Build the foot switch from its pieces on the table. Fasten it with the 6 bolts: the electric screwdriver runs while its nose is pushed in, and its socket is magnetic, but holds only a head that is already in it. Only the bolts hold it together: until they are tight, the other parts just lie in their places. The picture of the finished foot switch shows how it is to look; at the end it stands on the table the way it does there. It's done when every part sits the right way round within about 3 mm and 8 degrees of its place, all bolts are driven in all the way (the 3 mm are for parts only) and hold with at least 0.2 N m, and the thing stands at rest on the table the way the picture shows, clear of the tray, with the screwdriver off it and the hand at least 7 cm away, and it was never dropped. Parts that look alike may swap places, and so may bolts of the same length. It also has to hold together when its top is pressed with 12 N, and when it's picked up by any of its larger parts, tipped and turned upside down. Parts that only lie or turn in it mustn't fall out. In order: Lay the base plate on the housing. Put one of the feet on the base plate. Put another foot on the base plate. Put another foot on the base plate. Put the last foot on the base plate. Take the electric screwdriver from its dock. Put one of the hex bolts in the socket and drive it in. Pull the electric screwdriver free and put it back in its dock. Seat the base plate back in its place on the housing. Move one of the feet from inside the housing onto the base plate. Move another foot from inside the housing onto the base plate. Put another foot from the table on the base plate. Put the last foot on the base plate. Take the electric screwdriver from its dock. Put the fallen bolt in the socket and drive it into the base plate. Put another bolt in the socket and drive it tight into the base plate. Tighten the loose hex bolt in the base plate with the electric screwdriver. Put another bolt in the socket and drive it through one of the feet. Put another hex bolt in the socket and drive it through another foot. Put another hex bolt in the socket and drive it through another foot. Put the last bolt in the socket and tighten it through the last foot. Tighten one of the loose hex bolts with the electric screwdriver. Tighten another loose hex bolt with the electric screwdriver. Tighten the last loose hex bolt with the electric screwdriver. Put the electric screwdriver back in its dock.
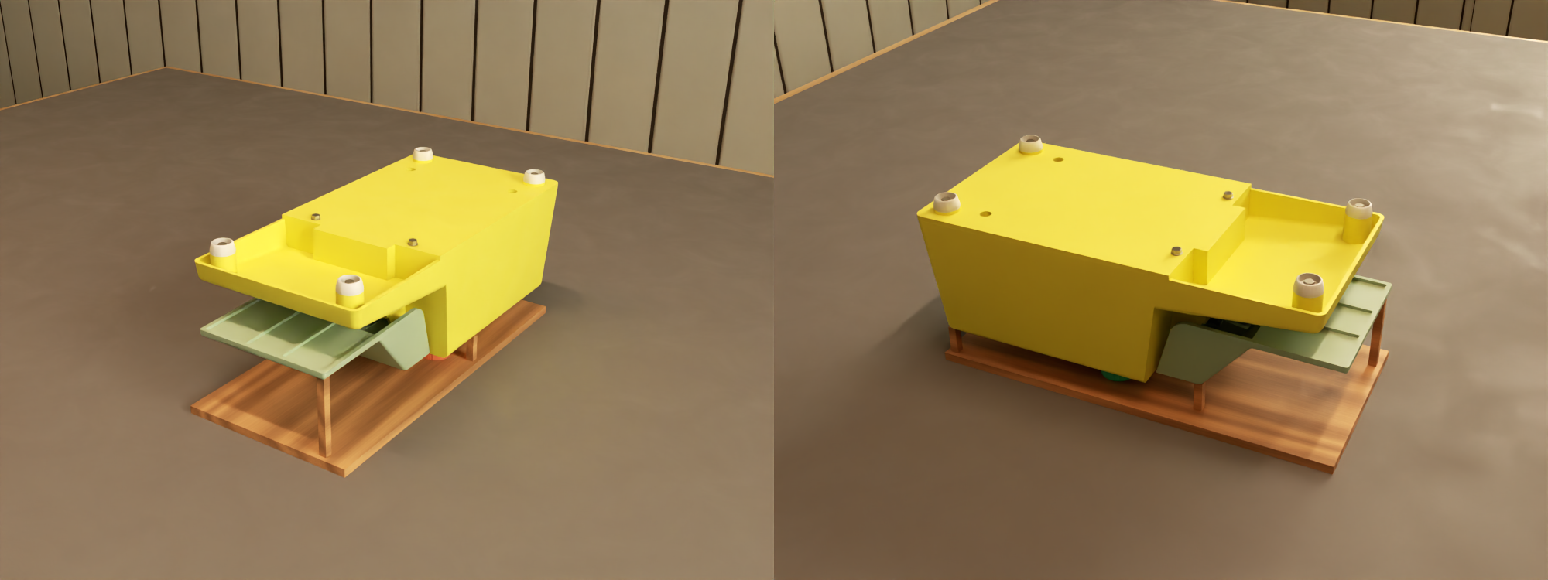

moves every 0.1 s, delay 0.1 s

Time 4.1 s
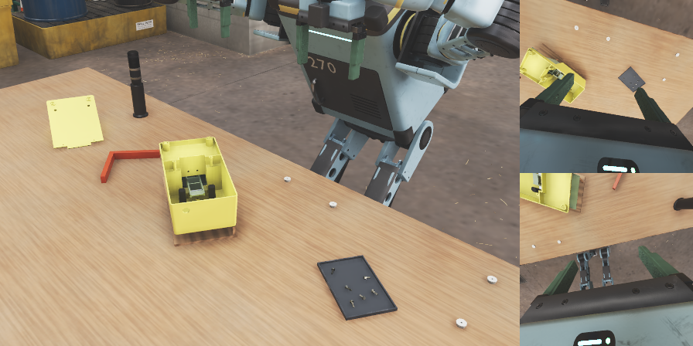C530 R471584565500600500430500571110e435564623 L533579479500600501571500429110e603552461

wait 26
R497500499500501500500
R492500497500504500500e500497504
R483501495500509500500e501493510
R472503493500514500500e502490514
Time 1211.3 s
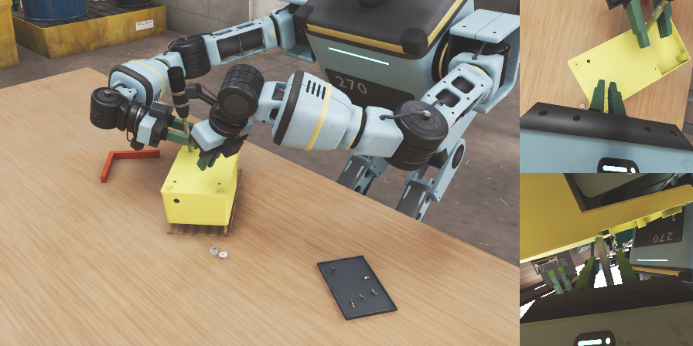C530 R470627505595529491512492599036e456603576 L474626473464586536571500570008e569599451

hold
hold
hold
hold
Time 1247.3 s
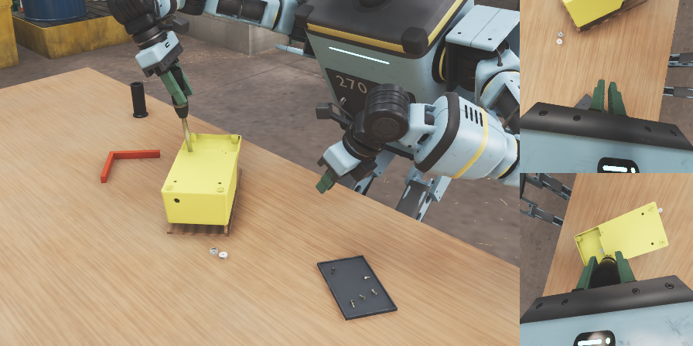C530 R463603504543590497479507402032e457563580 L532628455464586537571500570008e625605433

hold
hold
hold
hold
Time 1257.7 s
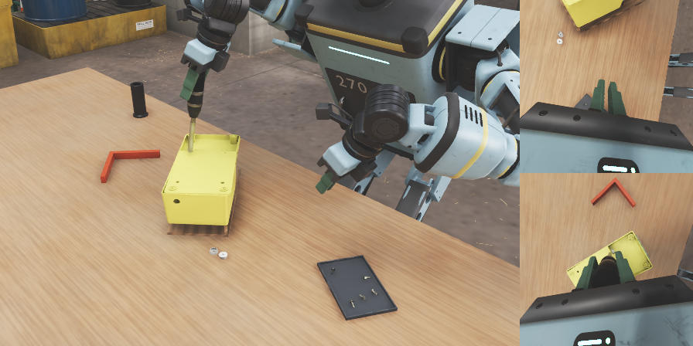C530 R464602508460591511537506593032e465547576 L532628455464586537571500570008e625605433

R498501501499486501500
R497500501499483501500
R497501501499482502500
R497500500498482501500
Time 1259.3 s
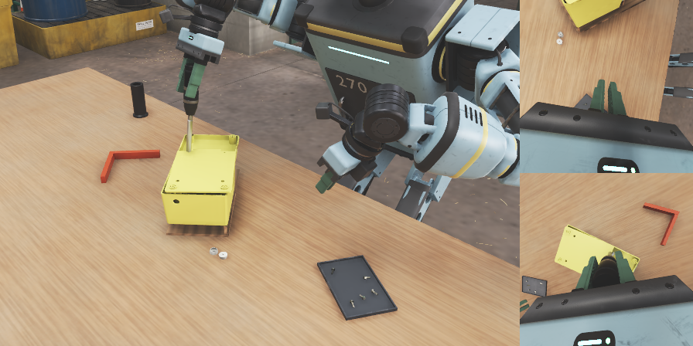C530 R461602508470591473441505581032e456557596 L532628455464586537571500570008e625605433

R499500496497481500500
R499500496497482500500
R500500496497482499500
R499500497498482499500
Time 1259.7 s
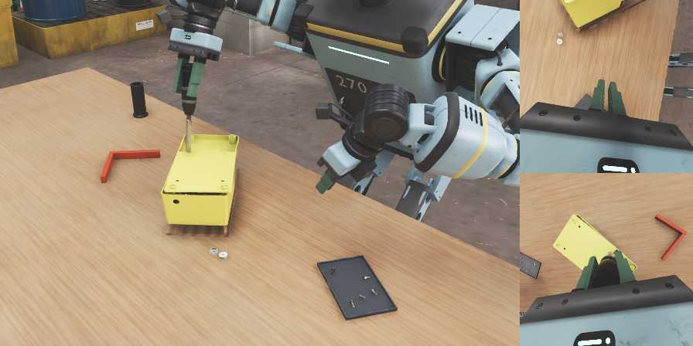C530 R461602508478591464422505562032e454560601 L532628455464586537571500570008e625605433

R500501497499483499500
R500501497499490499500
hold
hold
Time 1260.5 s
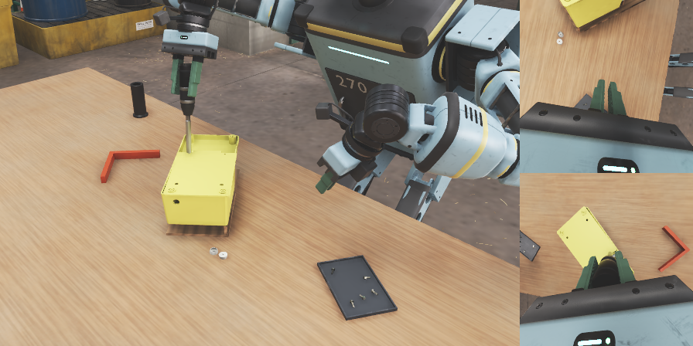C530 R461602507486591461411506546032e453563603 L532628455464586537571500570008e625605433

hold
hold
hold
hold
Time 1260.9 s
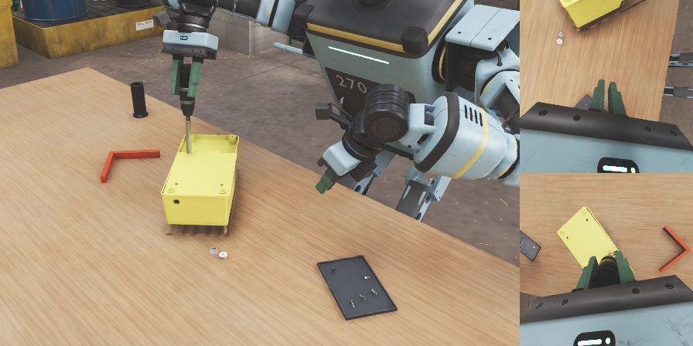C530 R461602507486591460411506546032e453564604 L532628455464586537571500570008e625605433

hold
hold
hold
hold
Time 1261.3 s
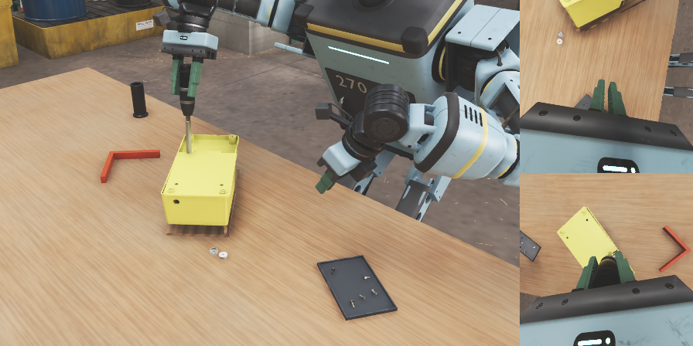C530 R461602507486591460411506546032e453564604 L532628455464586537571500570008e625605433

hold
hold
hold
hold
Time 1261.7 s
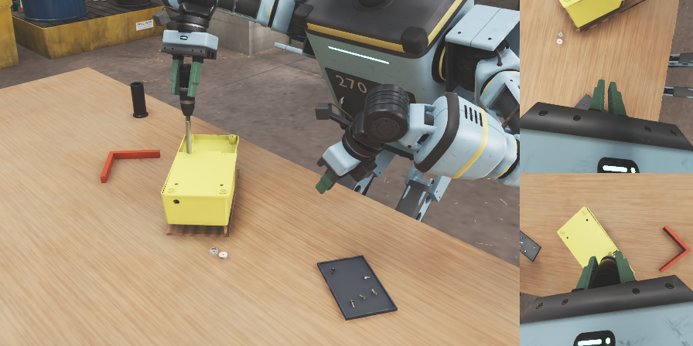C530 R461602507486590460411506546032e453564604 L532628455464586537571500570008e625605433

hold
hold
hold
hold
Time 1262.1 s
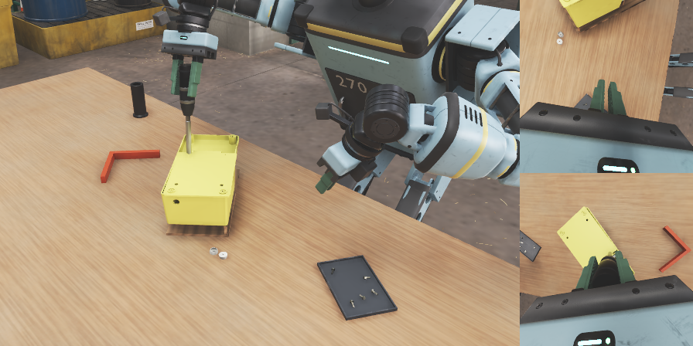C530 R461602507486590460411506546032e453564604 L532628455464586537571500570008e625605433

hold
hold
hold
hold
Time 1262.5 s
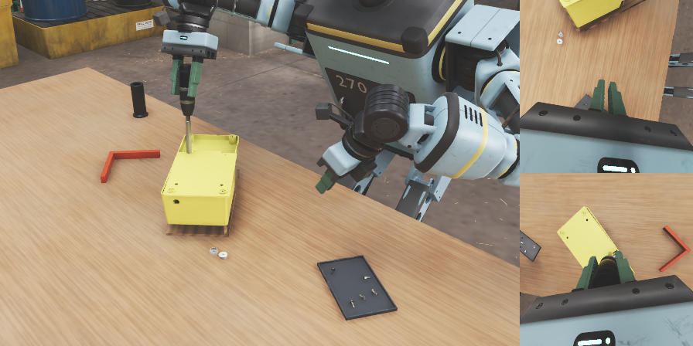C530 R461602507486591460411506546032e453564604 L532628455464586537571500570008e625605433

hold
hold
hold
hold
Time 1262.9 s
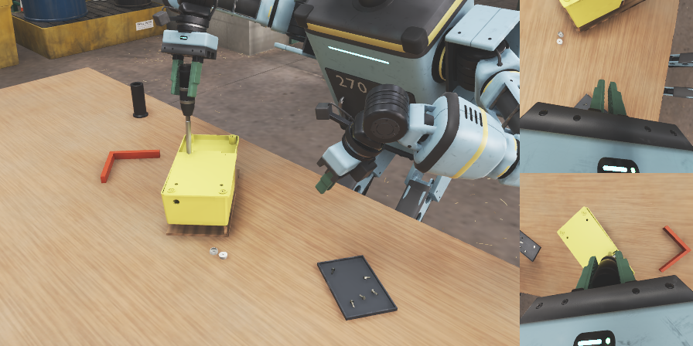C530 R461602507486591460411506546032e453564604 L532628455464586537571500570008e625605433

hold
hold
hold
hold
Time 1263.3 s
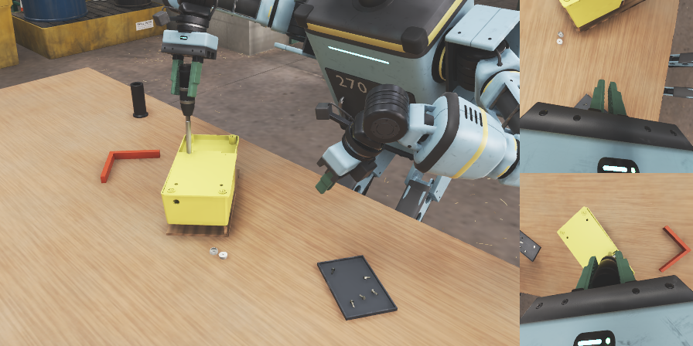C530 R461602507486591460411506546032e453564604 L532628455464586537571500570008e625605433

hold
hold
R500500500500500500538
hold
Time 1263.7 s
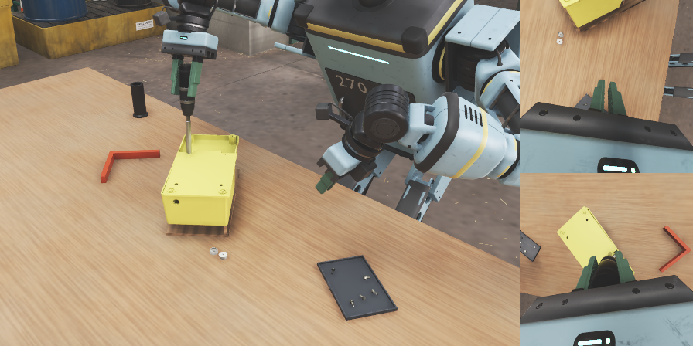C530 R461602507486591460411506546032e453564604 L532628455464586537571500570008e625605433

hold
hold
hold
hold
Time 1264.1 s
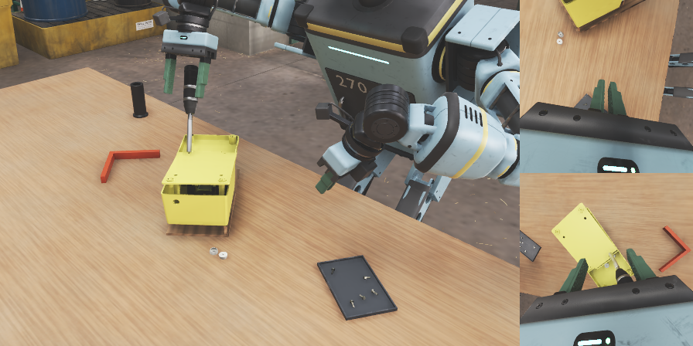C530 R461602507486591460411506546070e453564604 L532628455464586537571500570008e625605433

hold
hold
hold
hold
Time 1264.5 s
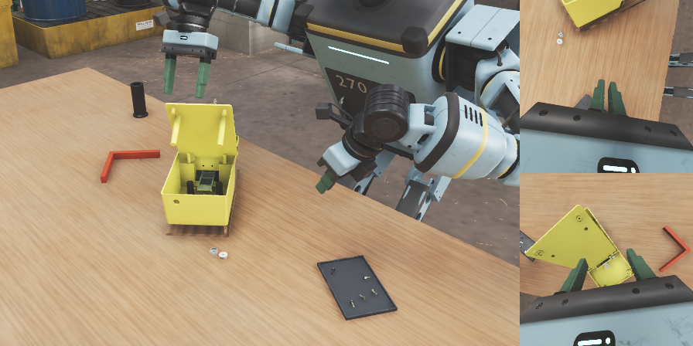C530 R461602507486591460411506546070e453564604 L532628455464586537571500570008e625605433

hold
hold
hold
hold
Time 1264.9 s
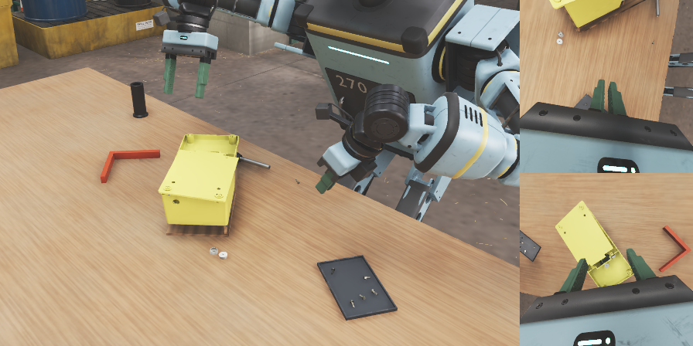C530 R461602507486591460411506546070e453564604 L532628455464586537571500570008e625605433

hold
hold
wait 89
R501501501
R503502505502499500500e501497503
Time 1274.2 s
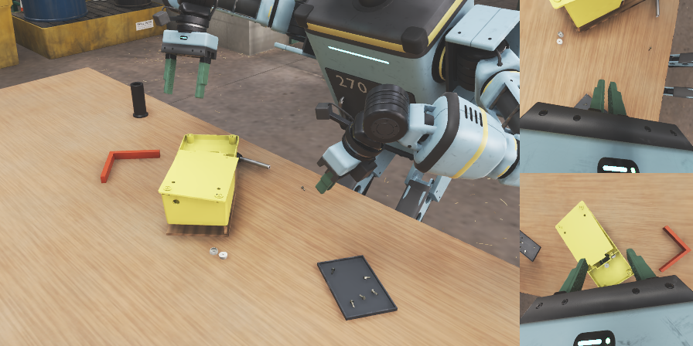C530 R461602507486591460411506546070e453564604 L532628455464586537571500570008e625605433

R505504511504498499503
R508507518507497499500
R512511526510495498494
R516514533513493498500
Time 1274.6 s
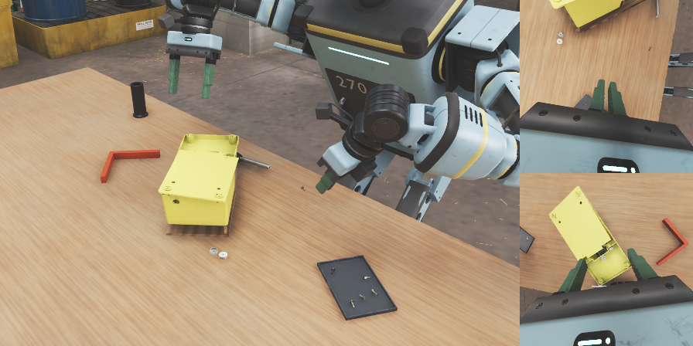C530 R464605513488594467410504543073e453563605 L532628455464586537571500570008e625605433

R519515538515493497491e501500510
R519516540516493496500
R518514538515493496500
R515512532512493497500
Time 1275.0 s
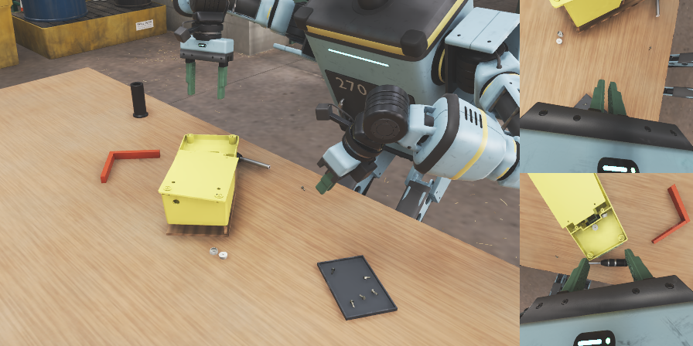C530 R472611529495599487406500533064e453564610 L532628455464586537571500570008e625606433

R511510524510495497500e500500505
R508507516507497498500
R505503509504498499500
R502502504
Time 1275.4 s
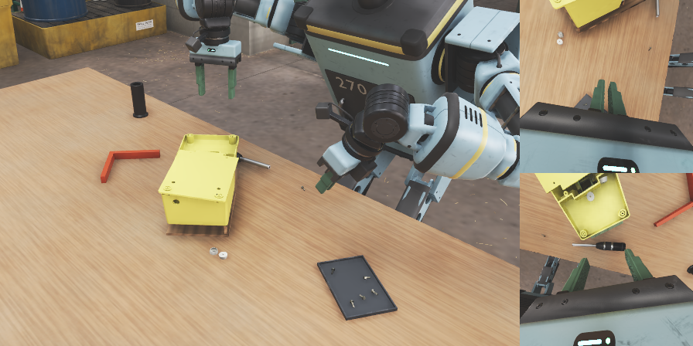C530 R476615538499600499404500527064e453565612 L532628455464586537571500570008e625606433

hold
hold
hold
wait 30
R500502501500503499500
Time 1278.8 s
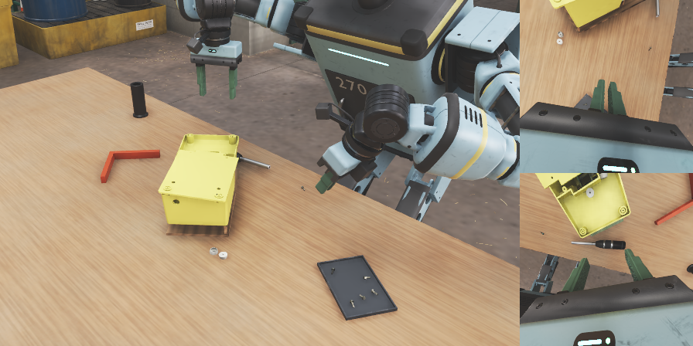C530 R477615539499600499404500526064e453565612 L532628455464586537571500570008e625606433

R501504502499507498500
R501508504498512496500
R501511505498518494500
R501514506498524492500
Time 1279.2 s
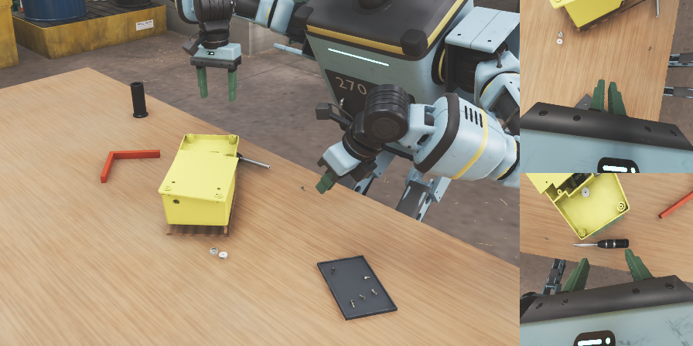C530 R477618540504600497408504539064e453567615 L532628455464586537571500570008e625606433

R501516507498527491500e500511520
R501517507498528490500
R501517507499529489500
R501518507501529488500
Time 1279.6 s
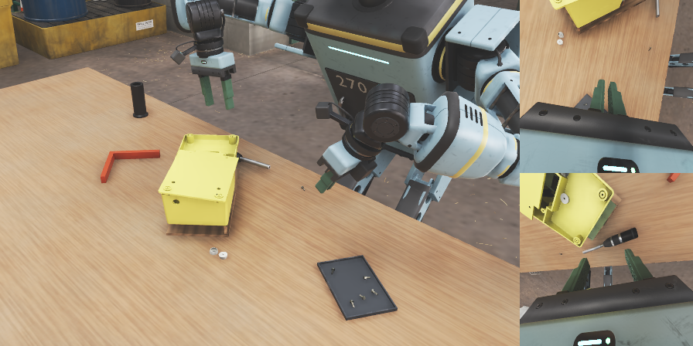C530 R477625543515598491433517572064e453572622 L532628455464586537571500570008e625605433

R501517506501528488500
R501517505502528488500e504510518
R501517506503528487500
R501517505504527487500
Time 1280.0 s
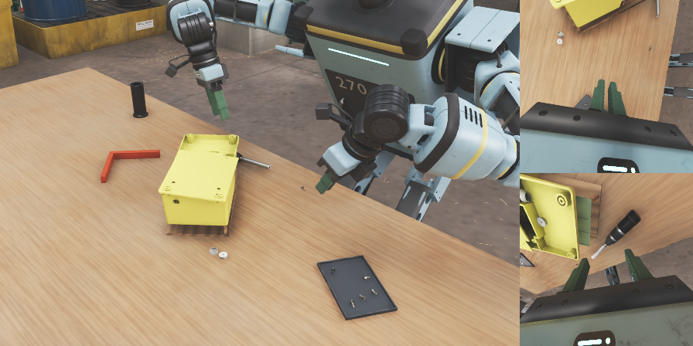C530 R478633545528595484473524593064e454577630 L532629455464586537571500570008e625606433

R502517505504527486500
R502518505506527486500
R501518504506526485500e504507510
R501518502506524486500
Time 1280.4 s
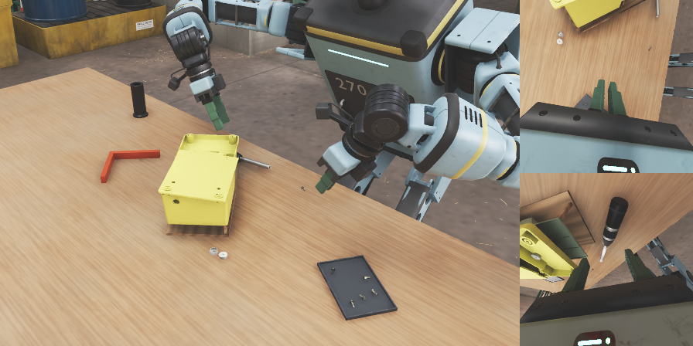C530 R479640548539589477517518597064e456583637 L532628455464586537571500570008e625606433

R501519502507522487500
R501519502506518489500
R500516502504513491500
R500512501502507495500
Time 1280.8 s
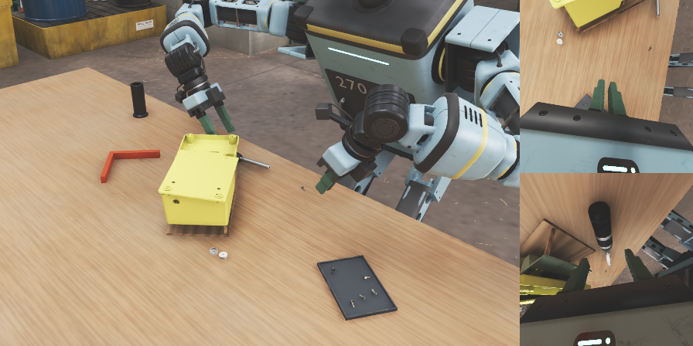C530 R479648548547583471548503588064e457586639 L532628455464586537571500570008e625606433

R500508500501503498500
hold
R500501500
hold
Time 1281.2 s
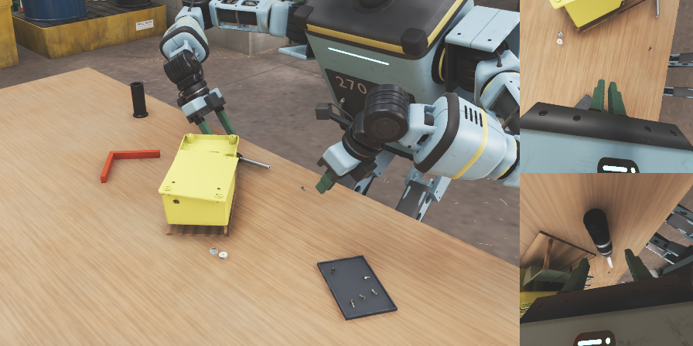C530 R479651549549582470552500585064e457587640 L532628455464586537571500570008e625606433

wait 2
R500502500
R500507500
R500513500
R500518500
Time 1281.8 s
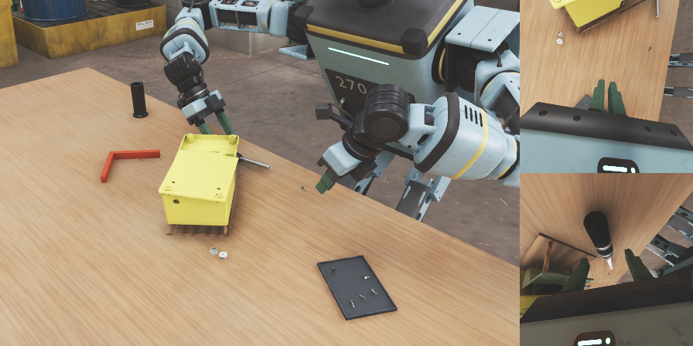C530 R479653549549582470552501586064e457587639 L532628455464586537571500570008e625606433

R500520500
R500517500
R500512500
R500507500
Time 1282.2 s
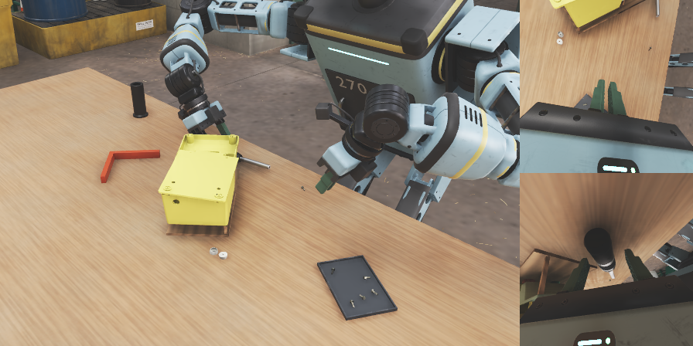C530 R479661549549582470552500586064e456590638 L532628455464586537571500570008e625606433

R500503500
R500501500
R500500500500500500460
R500500500500500500460
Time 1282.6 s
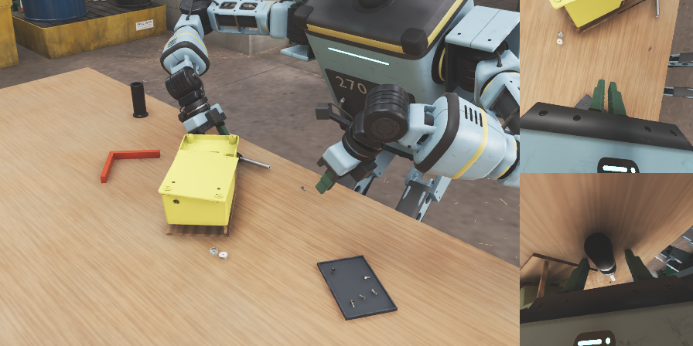C530 R479662549549582470552500586064e456590637 L532628455464586537571500570008e625606433

R500500500500500500460
R500500500500500500460
R500500500500500500467
hold
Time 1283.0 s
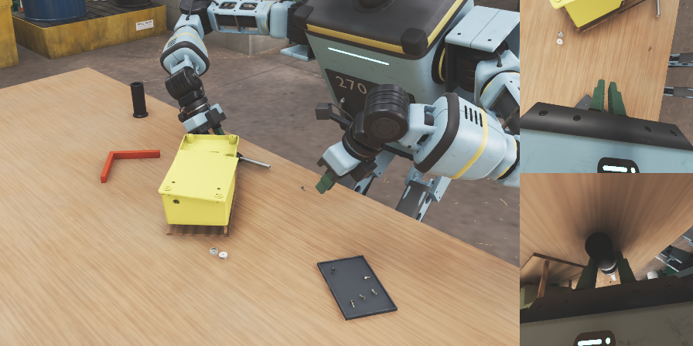C530 R479662548549582470552501586032e456590637 L532628455464586537571500570008e625606433

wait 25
R500498501
R500495501
R500489500e500494501
R501483499 Le500499500
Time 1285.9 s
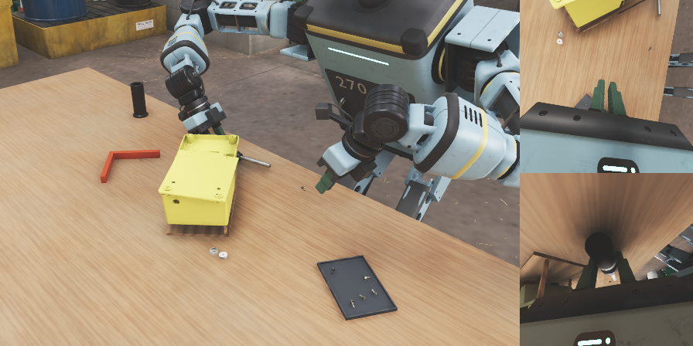C530 R479661549549582470552500586032e456590638 L532628455464586537571500570008e625606433

R499477501500500501500e503493506
R496473504500500503500
R492473510501499506500
R486470513501498510500
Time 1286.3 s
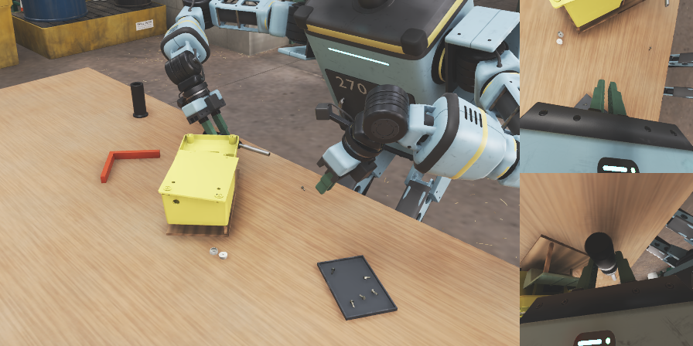C530 R478651550546584470552502586032e457587640 L532628455464586537571500570008e625606433

R479470519502498514500
R473471524502497518500
R470471527502497520500
R469472528503497520500
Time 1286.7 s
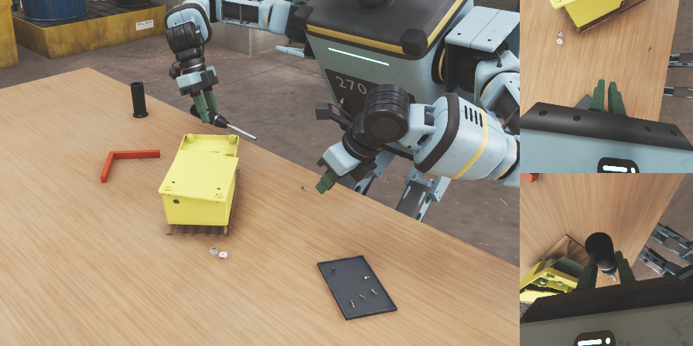C530 R468638559526593474547511588032e462585648 L532628455464586537571500570008e625606433

R468473529504497520500
R467474530505496520500
R467474531505496521500
R466474532505497521500
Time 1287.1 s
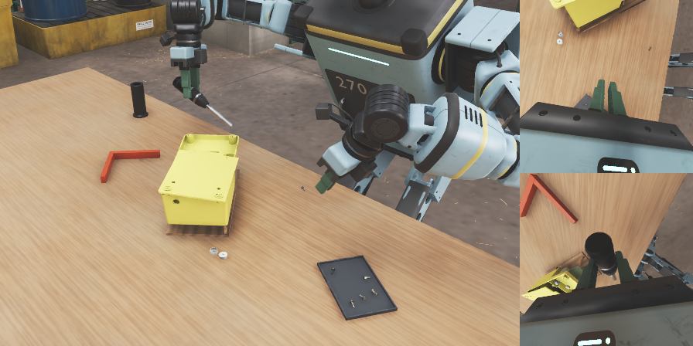C530 R455627572498598481538519591032e468586657 L532628455464586537571500570008e625606433

R466475532506497520500
R467476532507496520500
R467476532508496520500
R466476533508497520500
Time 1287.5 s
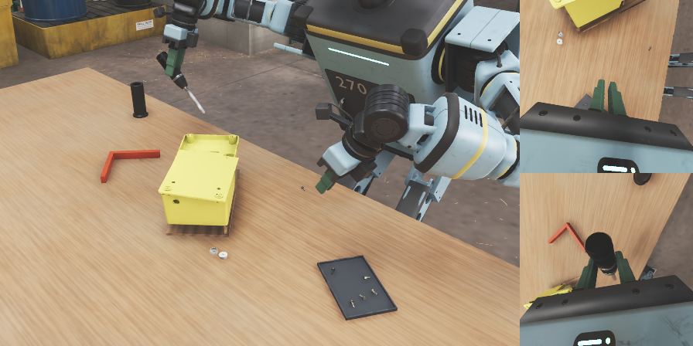C530 R440616586469595489527520594032e473588663 L532628455464586537571500570008e625606433

R465477534508497519500
R464478534508497519500
R464479535509498519500
R465480535510498519500
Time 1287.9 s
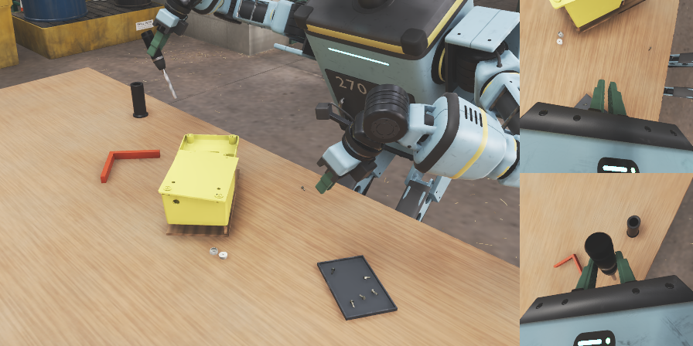C530 R426607601444583498518515597032e479590668 L532628455464586537571500570008e625606433

R465483534510498519500
R466487533510498518500
R472491528508499515500e515508510
R478495522507499512500
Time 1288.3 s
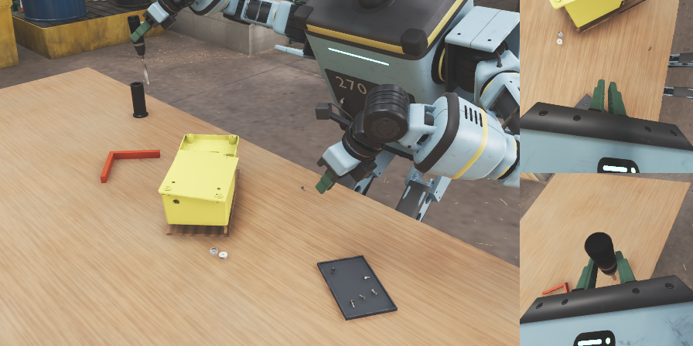C530 R411600616425566508514504599032e486593673 L532628455464586537571500570008e625606433

R485499514505499508500
R492502507502499504500
R497502502501500502500
hold
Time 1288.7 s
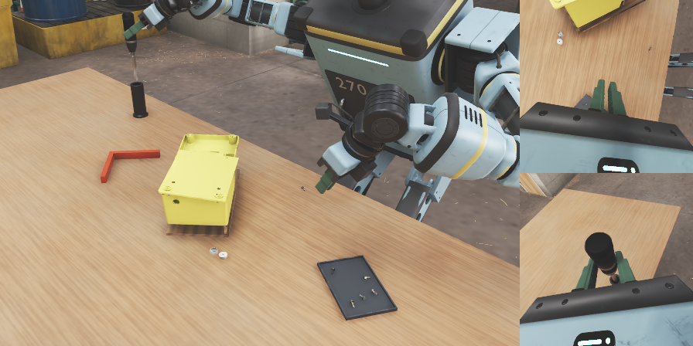C530 R406600621419557510512500599032e490595676 L532628455464586537571500570008e625606433

hold
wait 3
R501502500
R501506500
R500512500
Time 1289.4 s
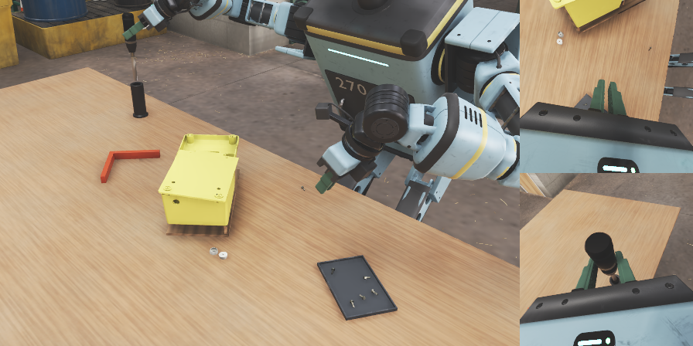C530 R406601621419557511513500599032e490594676 L532628455464586537571500570008e625606433

R500519500
R500526500e507505503
R501529500
R501529499
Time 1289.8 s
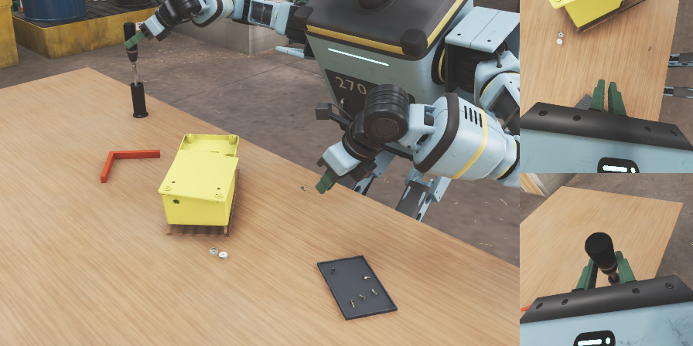C530 R406609621419557511513499599032e492595677 L532628455464586537571500570008e625605433

R502529500
R501520500
R501512500
R500505500
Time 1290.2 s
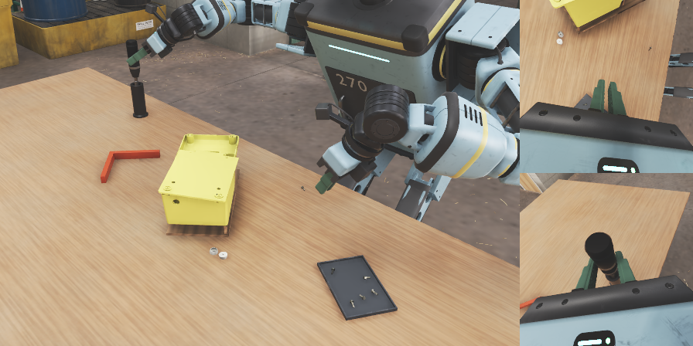C530 R406621620419557510512500599032e494595678 L532628455464586537571500570008e625605433

hold
hold
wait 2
R501500500
R501501500
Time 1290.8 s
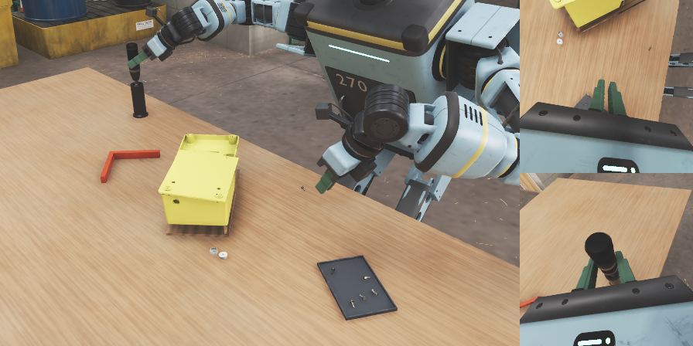C530 R406622620419557510512500599032e494595678 L532628455464586537571500570008e625604433

R500503500
R500503500
R500504500
R500504500
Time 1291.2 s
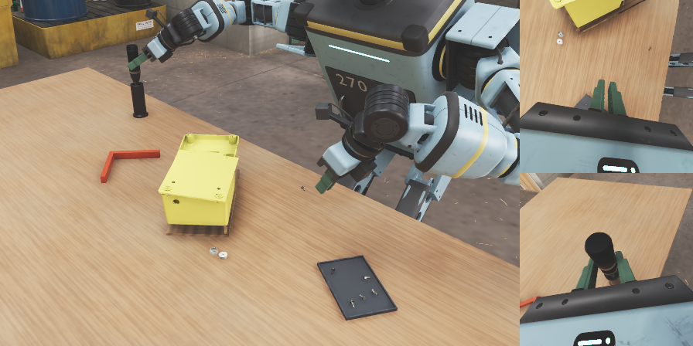C530 R406624620419557510512500599032e494595678 L532628455464586537571500570008e625604433

R500504501
R501504500
R501504500
R500503500
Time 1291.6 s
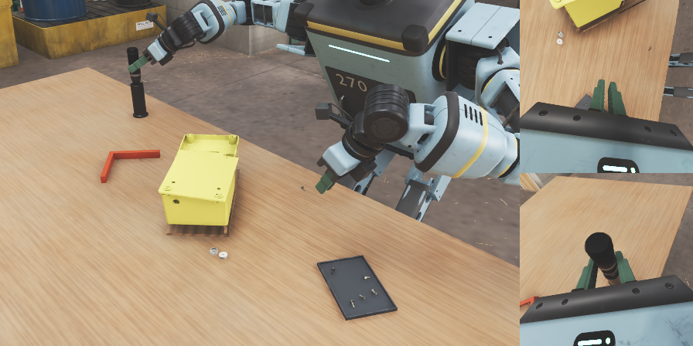C530 R406626621419557510513500599032e494595678 L532628455464586537571500570008e625604433

R500503500
R500504500
R501504500
R501503500
